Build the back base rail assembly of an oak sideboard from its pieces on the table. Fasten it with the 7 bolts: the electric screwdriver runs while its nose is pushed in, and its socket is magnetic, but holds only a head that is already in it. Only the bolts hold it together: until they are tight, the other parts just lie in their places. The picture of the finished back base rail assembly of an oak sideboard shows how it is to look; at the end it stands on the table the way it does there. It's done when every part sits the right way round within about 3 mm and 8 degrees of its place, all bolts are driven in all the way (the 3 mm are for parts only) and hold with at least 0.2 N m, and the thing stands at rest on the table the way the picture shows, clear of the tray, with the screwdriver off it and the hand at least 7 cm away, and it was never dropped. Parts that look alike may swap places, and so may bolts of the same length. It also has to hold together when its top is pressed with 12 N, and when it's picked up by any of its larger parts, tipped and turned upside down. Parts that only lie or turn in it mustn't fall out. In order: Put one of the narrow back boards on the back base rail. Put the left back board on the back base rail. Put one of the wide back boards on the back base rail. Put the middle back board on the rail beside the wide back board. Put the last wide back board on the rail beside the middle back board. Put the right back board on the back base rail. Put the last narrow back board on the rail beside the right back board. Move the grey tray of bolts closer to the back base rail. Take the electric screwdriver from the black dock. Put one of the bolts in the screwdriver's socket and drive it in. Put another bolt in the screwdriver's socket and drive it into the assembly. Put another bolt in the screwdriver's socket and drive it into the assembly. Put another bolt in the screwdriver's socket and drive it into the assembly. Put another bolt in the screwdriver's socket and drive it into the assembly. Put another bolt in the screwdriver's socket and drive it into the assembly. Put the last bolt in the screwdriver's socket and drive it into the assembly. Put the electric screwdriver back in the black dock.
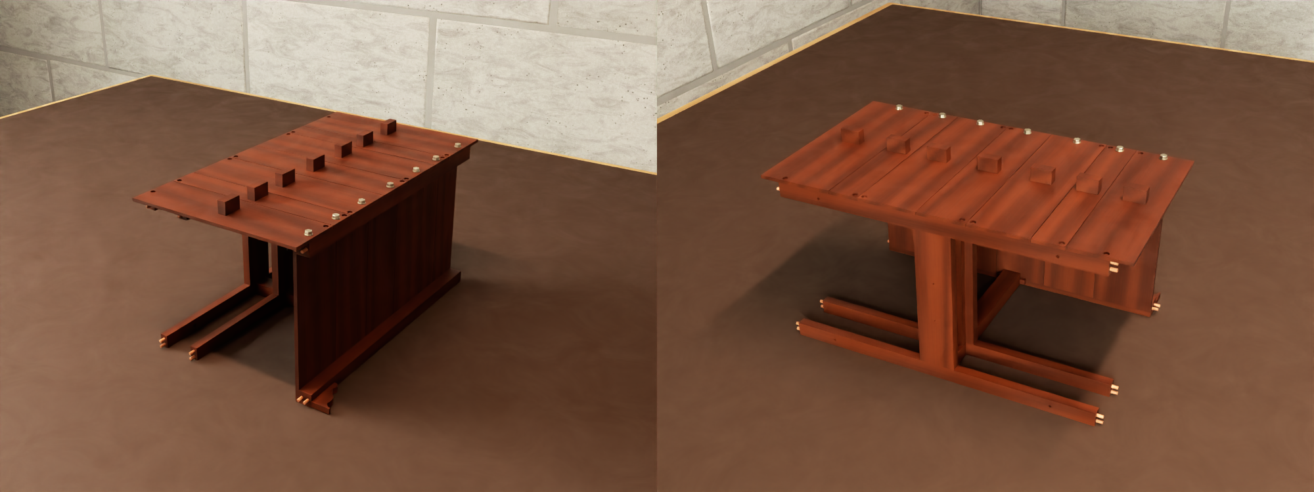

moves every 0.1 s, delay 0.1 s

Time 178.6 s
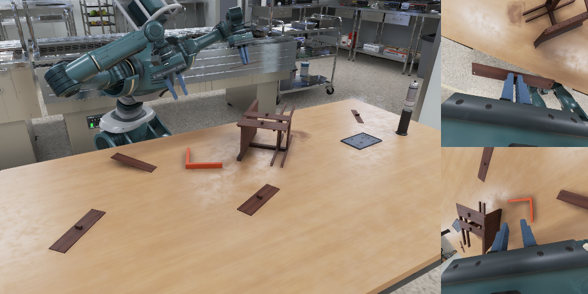C527 R461590520535593494407535489025e379568494 L525590637523594475419504441007e502566720

B497491455
B498495471
B499498486
B502498490
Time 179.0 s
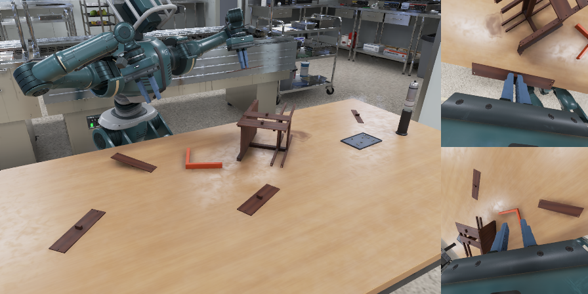C527 R442590511534593489406535502025e358568497 L522590618520594472412505453007e511566704

B505495480
B509491463
B511487448
B513484438
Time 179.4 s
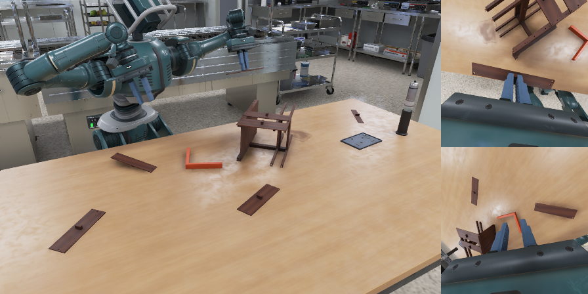C527 R436589506533593486406535507025e351568497 L522590608518594470409504458007e516566695

B515482431
B516481427
B515482430
B514484435
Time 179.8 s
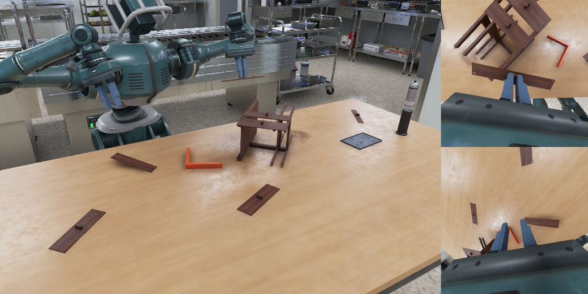C527 R413590493530593480410535525025e327568501 L517590576512594467403504477007e528566662

B511487446
B509490458
B506493474
hold
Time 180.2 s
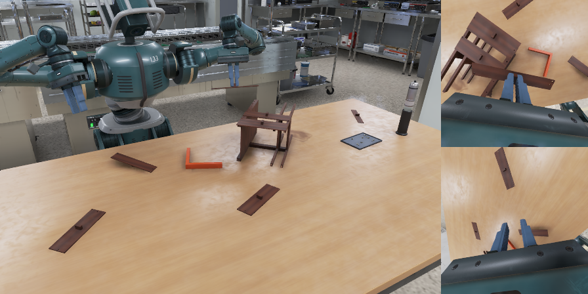C527 R392590485527593476415535540025e309568507 L508590550506594466400504493007e533566633

hold
hold
hold
hold
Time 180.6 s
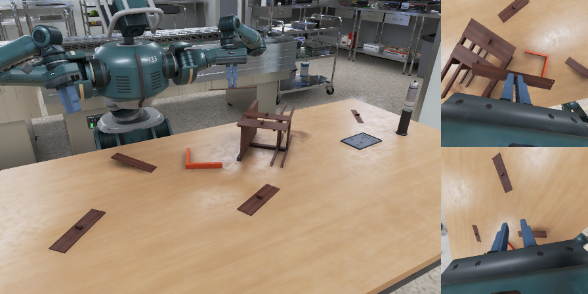C527 R389589485526593475416535541025e307568508 L507590548506594466400504495007e533566630

hold
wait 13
L501499500
L503495499501501500500
L507492497503502500500
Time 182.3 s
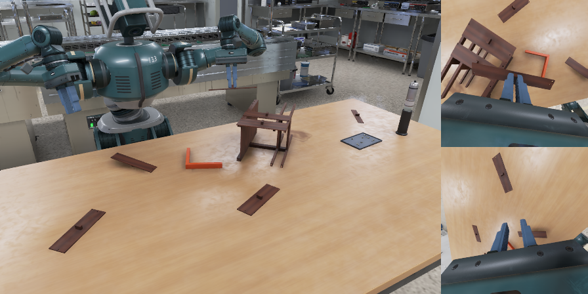C527 R389589485526593475416535541025e307568508 L507590548506594466400504495007e533566630

L516499494506505499500
L526510491509508499500
L534521489511511499500
L537527488512512499500
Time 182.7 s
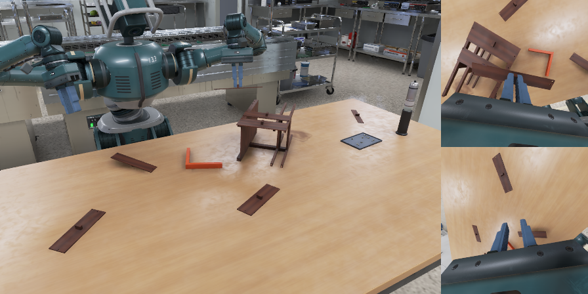C527 R389589485526593475416535541025e307568508 L513590545504596473400505502007e534565627

L538530488512512499500
L536532488512512500500
L532534490511511500500
L526534491509509500500
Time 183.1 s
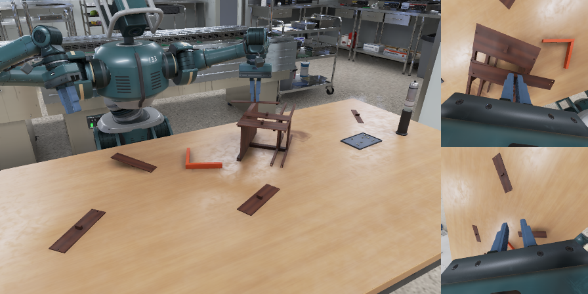C527 R389589485526593475416535541025e307568508 L529602541501600490402503521007e535567619

L515527494505505500500
L507519497502503500500e500502496
L502509500
hold
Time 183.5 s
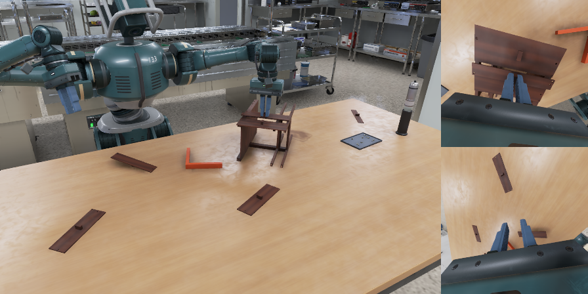C527 R389590485526593475416535541025e307568508 L536614538500600500405500530007e535569613

hold
hold
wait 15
L500501499
hold
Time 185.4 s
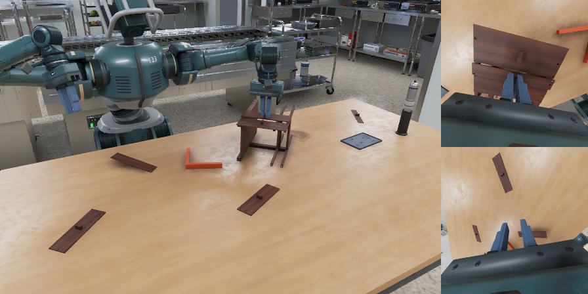C527 R389589485526593475416535541025e307568508 L536614538500600499405500530007e535569613

L500502499
L500502500
L500502500
L500502500
